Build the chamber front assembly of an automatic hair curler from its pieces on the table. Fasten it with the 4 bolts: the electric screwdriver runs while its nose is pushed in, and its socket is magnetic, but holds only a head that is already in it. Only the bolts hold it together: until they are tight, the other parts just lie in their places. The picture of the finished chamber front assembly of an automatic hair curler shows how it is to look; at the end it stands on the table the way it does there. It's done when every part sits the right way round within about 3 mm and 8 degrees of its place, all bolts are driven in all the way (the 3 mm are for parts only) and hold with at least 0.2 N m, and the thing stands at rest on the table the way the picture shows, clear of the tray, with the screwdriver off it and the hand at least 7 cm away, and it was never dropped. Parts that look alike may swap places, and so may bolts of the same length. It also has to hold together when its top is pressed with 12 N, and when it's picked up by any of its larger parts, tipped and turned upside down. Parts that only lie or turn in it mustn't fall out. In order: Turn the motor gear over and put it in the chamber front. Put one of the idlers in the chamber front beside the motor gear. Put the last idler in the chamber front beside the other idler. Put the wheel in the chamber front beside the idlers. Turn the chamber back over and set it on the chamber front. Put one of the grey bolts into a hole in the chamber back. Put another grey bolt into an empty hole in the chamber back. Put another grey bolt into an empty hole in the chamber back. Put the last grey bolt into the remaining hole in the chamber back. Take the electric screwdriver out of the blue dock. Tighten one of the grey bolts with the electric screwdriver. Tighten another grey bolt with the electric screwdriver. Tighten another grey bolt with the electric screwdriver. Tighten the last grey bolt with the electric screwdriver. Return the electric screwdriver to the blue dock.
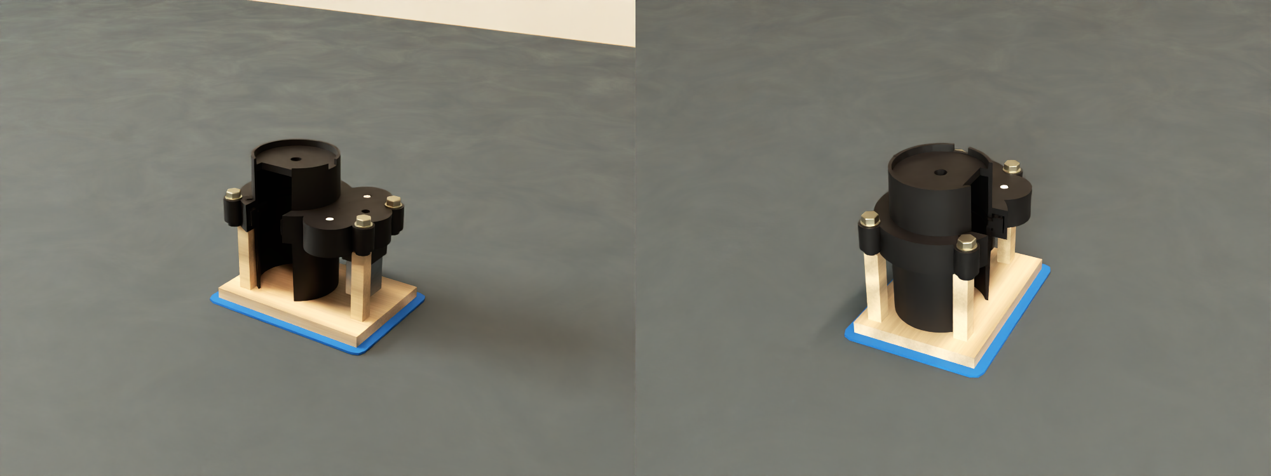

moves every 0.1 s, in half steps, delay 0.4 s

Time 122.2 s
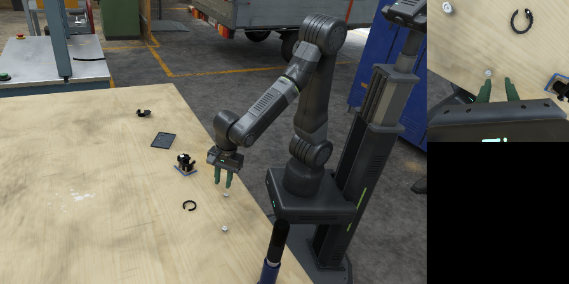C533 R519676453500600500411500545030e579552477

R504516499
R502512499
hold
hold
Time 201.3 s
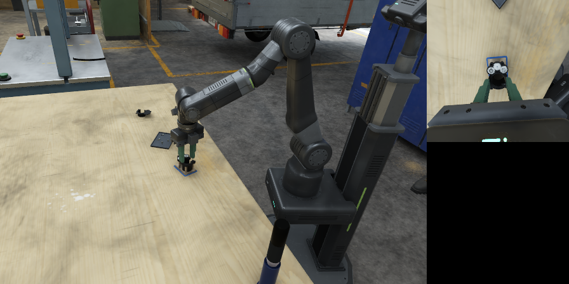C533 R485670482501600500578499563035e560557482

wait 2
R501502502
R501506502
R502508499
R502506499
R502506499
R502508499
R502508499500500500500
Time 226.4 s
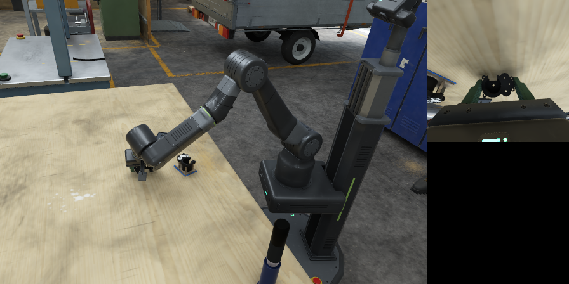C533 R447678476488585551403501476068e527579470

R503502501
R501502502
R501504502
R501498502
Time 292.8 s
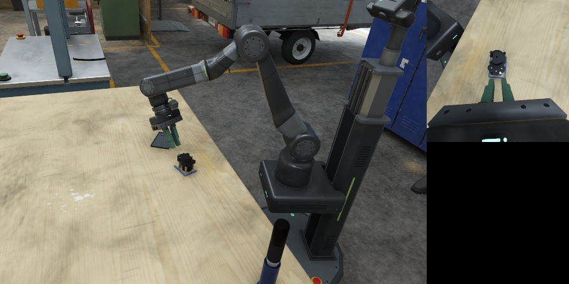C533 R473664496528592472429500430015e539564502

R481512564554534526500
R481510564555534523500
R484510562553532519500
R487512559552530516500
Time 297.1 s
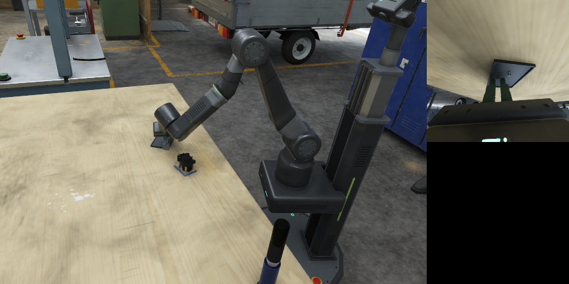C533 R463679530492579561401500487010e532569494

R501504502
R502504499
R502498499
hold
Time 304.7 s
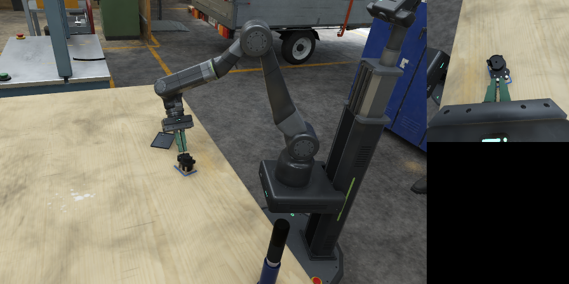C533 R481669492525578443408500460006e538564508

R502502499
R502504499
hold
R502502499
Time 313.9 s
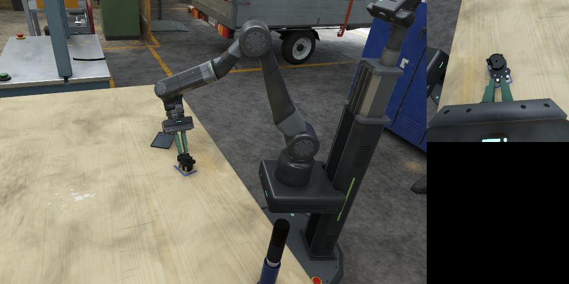C533 R481670492525578443408500460012e537565508

R478502558536456524500
R474512564536452531500
R472516563533450534500
R470514564531450539500
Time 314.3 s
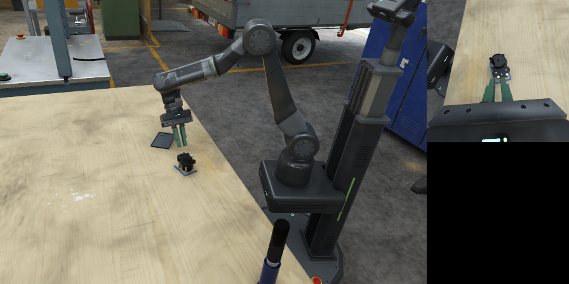C533 R479664498527585455414500448012e540563506

R470514564529452540500
R468512560525452541500
R465512557521450546500
R464510555515450548500
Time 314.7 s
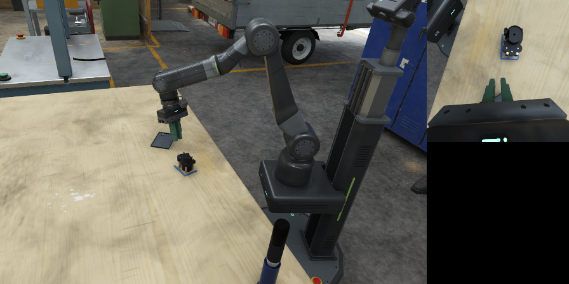C533 R473667511515598487439499421012e543561504

R466508555511452549500
R468508548508454546500
R473506539501458540500
R476506536500464537500
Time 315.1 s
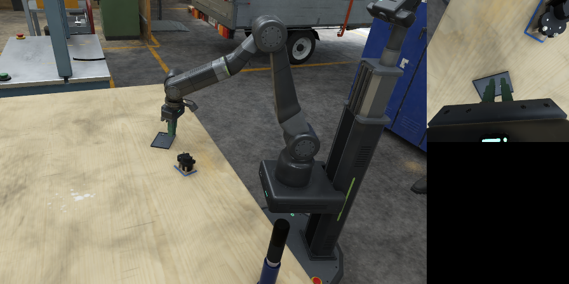C533 R465670525484599504472499404012e549558506

R480510532500470532500
R484514524497476525500
R491518515498484516500
R496520506
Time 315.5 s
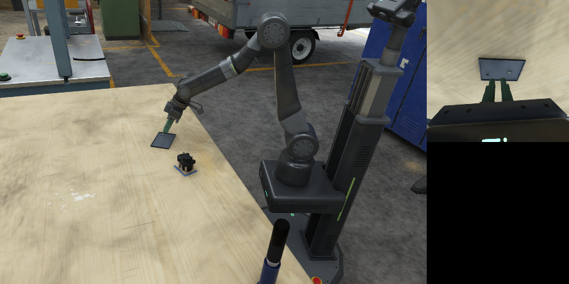C533 R458671534453588496506499400012e550558512

R501512502501498502500
R502504499
hold
hold
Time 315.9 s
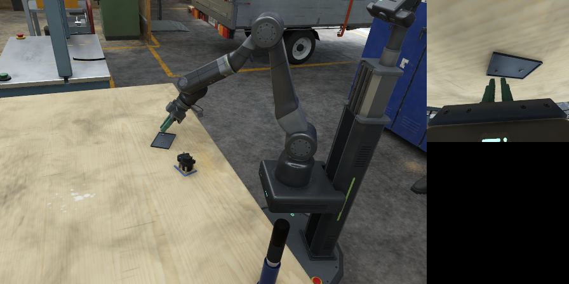C533 R455675539441579487521500402012e547560518

hold
hold
hold
hold
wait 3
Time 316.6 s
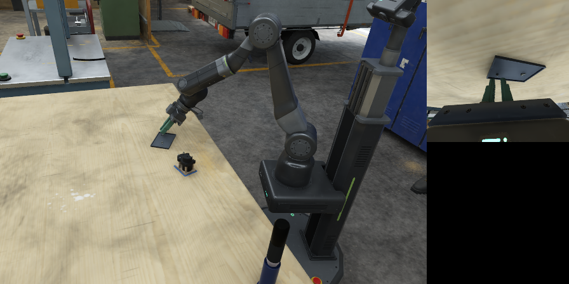C533 R455677539440579487522500402012e546561518

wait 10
R502502499
R500506500
R500508500
R500506500
R502504499
R502502499
R502502499
R502502499
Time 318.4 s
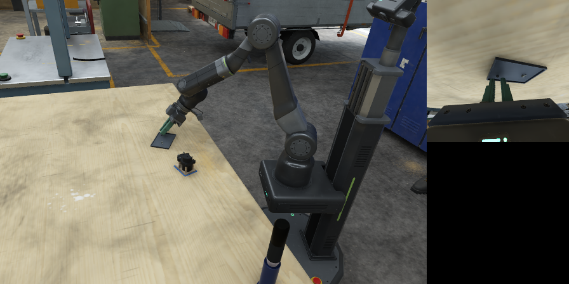C533 R454678539440579487522500402012e545561519

R502502499
R502502499
R502502499
R502502499
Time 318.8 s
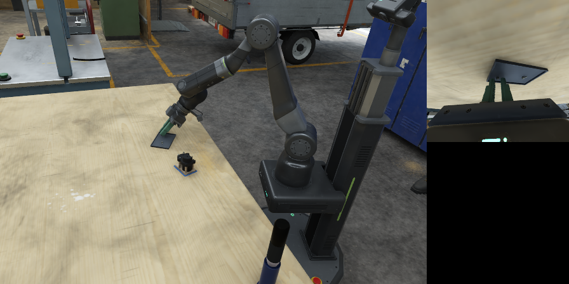C533 R454679539440579487522500402012e544562519

hold
R502502499
R502504499
hold
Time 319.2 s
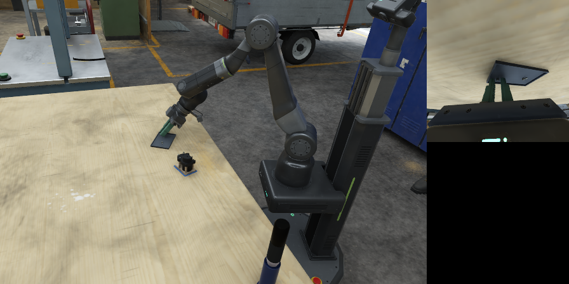C533 R454680539440579487522500402012e544562519

R502498499
R502498499500500500500
hold
hold
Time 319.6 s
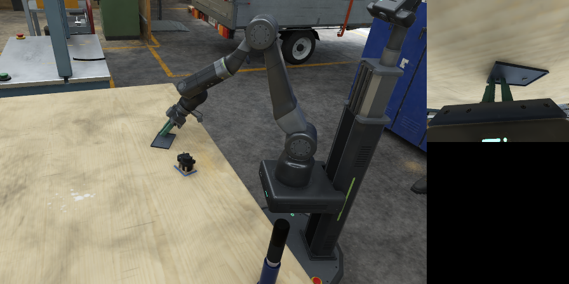C533 R454680539440579487522500402012e544562519

hold
hold
hold
hold
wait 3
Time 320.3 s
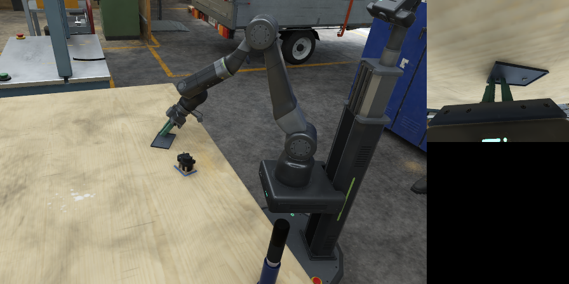C533 R454680539440579487522500402012e544562519

hold
hold
hold
hold
hold
hold
hold
hold
hold
hold
hold
R502500499500500500488
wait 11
R503492497500498500500
R504476494499496498500
R510462481501492493500
R522462454507478480500
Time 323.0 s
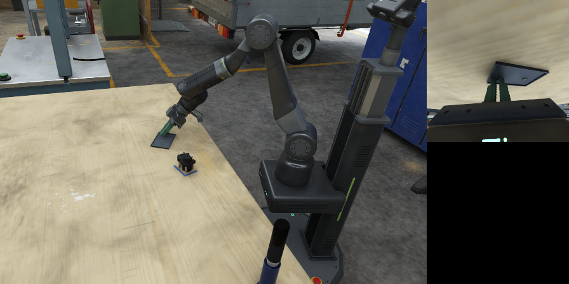C533 R454680539440579487522500402006e544562519

R535468432511466470500
R544474422515460464500
R547478418521456461500
R546480417525454460500
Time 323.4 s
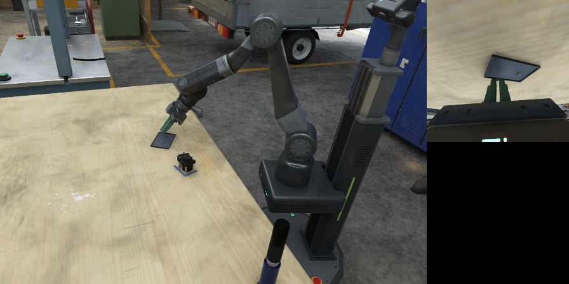C533 R457674534448584483531500405006e549559515

R546482417528452463500
R545482419530452466500
R545480419532454468500
R545478419536454471500
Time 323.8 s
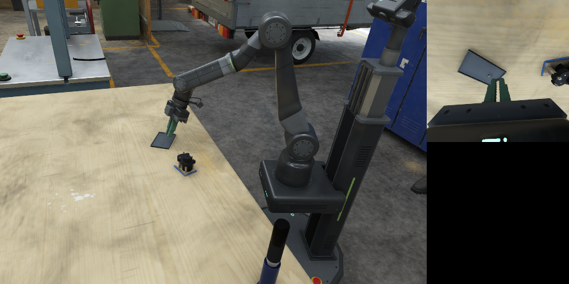C533 R467669516480597485560500420006e552557507

R543478420540454475500
R540482423545454478500
R535488426548458481500
R527494429547462483500
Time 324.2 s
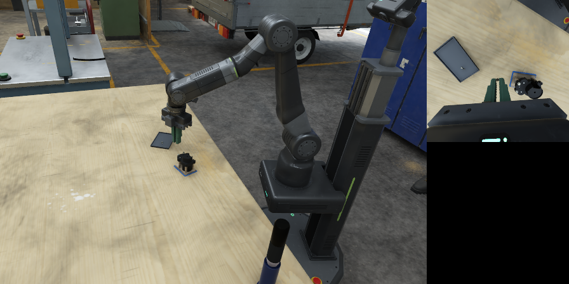C533 R476664499505599509584500446006e552557495

R520504438542468487500
R512512454532478494500
R507518474520488496500
R503524490508494499500
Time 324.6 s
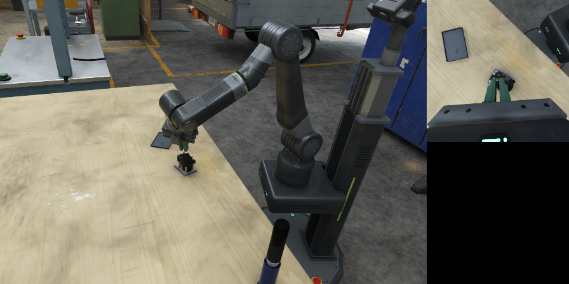C533 R484661482511588546597500477006e551561480

R500522500
hold
R503502501
R503500501500500500500
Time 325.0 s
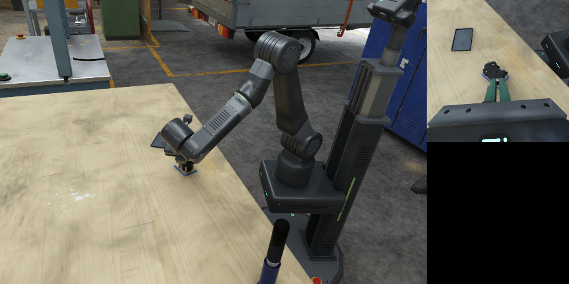C533 R485665475507578562599500488006e548565471

hold
hold
hold
hold
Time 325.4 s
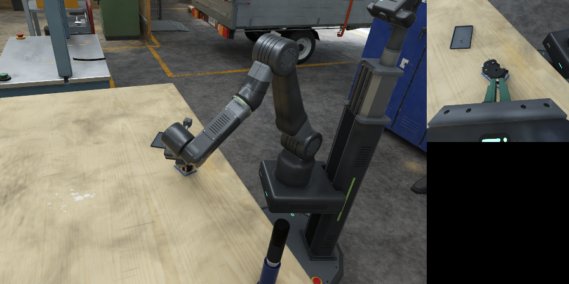C533 R485667475507578562599500489006e547566470

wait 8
R499504498
R497506499
R498506501
R501504502
R503504501
R503504501
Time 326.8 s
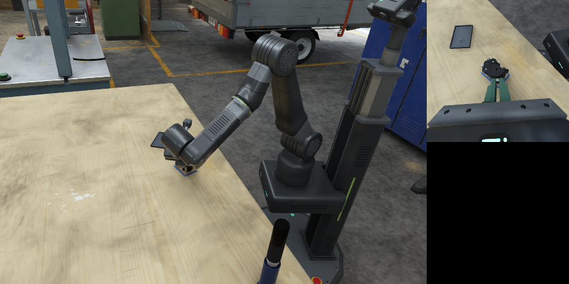C533 R485668474507578562599499489006e546566470

R503504501
hold
R501502502
R501504502
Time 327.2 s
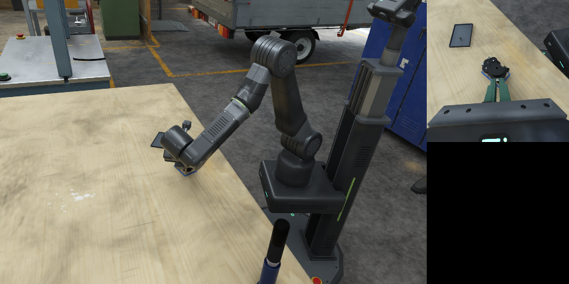C533 R485669474507578562599500489006e546567469

hold
R503504501
hold
R503502501
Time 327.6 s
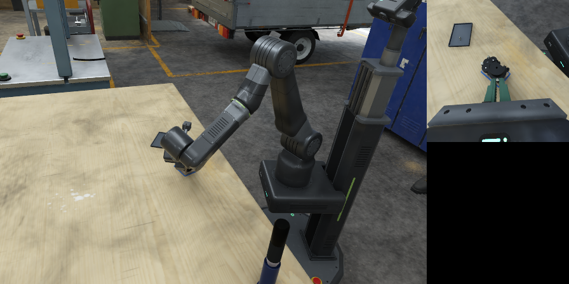C533 R485670474507578562599500489006e545567469

R503504501
hold
R503498501
hold
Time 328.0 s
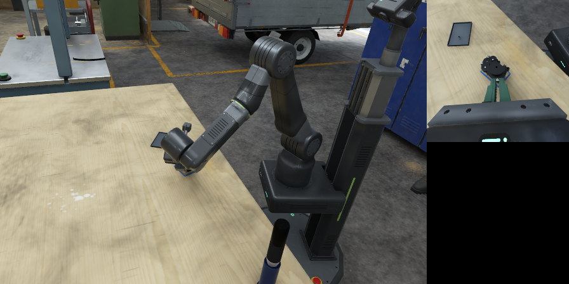C533 R485671474507578562599500489006e545567469

hold
hold
hold
hold
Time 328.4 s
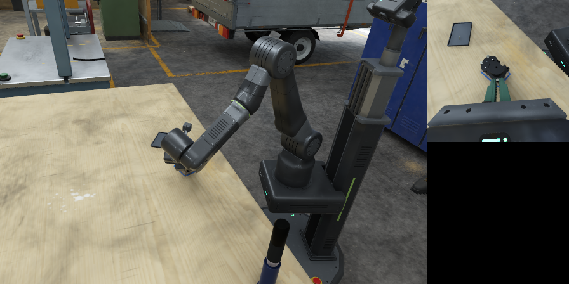C533 R485670474507578562599500489006e545567469

hold
R500500500500500500514
R500500500500500500506
hold
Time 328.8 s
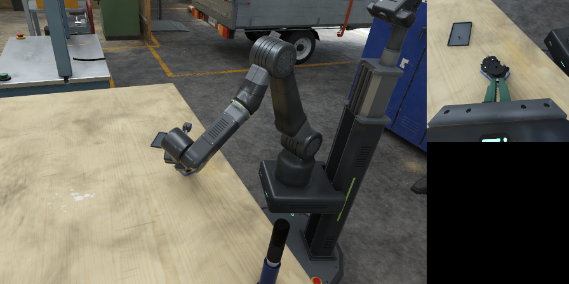C533 R485670474507578562599500489006e545567469

hold
hold
R503498501
hold
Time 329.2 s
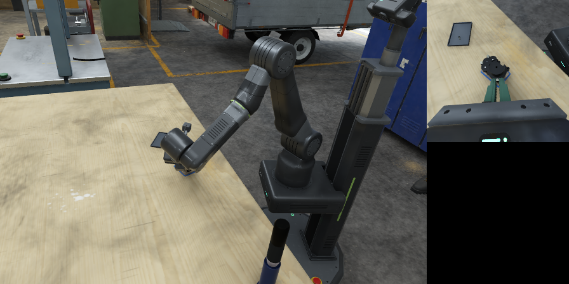C533 R485671474507578562599500489006e545567469

hold
hold
hold
hold
hold
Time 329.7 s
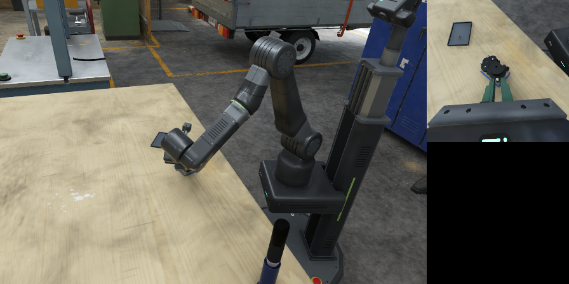C533 R485671474507578562599500489012e545567469

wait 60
R501494502
R501476504498500501500
R499460509494498500500
R489458526479496502500
R479468543463492504500
R469486562450490503500
R464502571441490502500
R458512573439490503500
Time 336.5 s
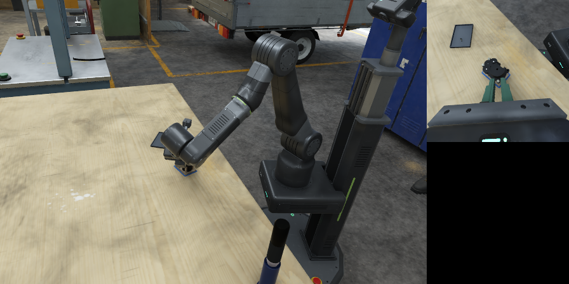C533 R484665475507581559599499490012e549563474

R458516573443490504500
R456518574445492503500
R458518573444492501500
R458518573445492498500
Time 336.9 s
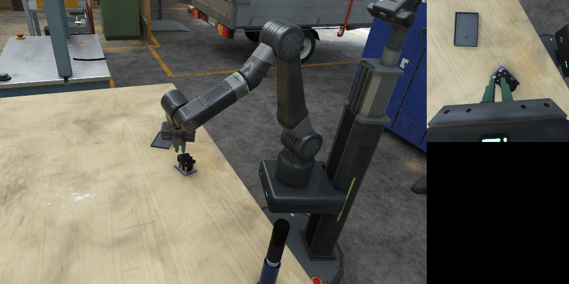C533 R477663489502597522600498497012e553558491

R460518572445492498500
R464516566449492497500
R470516560455492496500
R478516546465494499500
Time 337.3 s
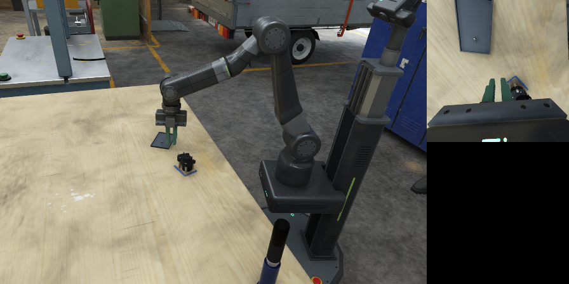C533 R467668505501598479600500504012e542562506

R485518532476496499500
R493520514488498498500
R497522503496500500500
R500512500
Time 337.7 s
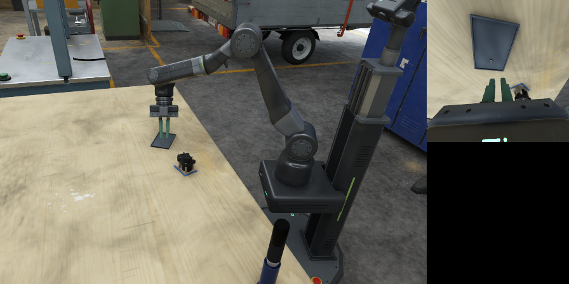C533 R459672520506584446600500510012e527573522

hold
hold
hold
hold
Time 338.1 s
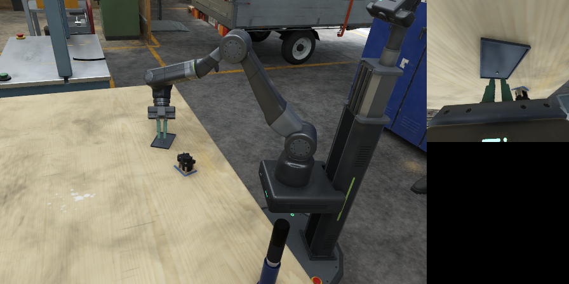C533 R457676523507579439599500511012e523577525

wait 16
R502502499
R502506499
R502508499
R504508499
R504506499
